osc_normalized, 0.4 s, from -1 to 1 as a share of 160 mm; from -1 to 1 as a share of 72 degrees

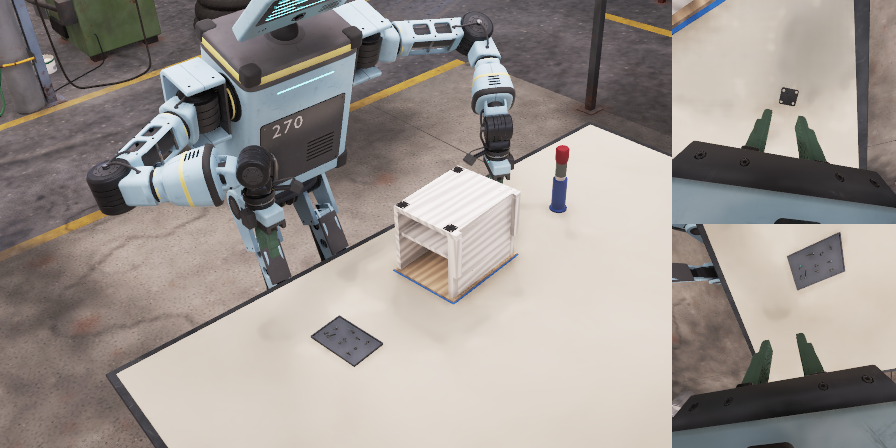R 399 -308 263, 0 0 -100, 100 0 0, 35. L 355 445 43, -2 1 -100, -86 51 2, 34. Base. Camera 1652 -916 1272, -69 44 -57, 59 80 -10

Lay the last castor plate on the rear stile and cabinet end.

[0.000, 0.000, 0.000, 0.000, 0.000, 0.000, 0.37, -0.006, 0.006, -0.085, 0.000, 0.000, 0.000, 0.39, 0.000, 0.000, 0.000]
